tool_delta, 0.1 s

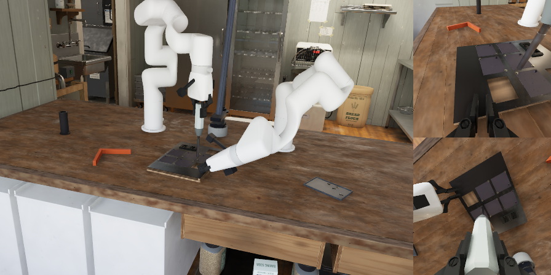R -7 374 1313, 0 100 -1, -66 1 75, 34. L 24 559 1191, -70 55 45, 54 -1 84, 12. Camera 604, 2 35 94, 100 -5 0

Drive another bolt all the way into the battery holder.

R500500472500500500466 L510498469508494492497
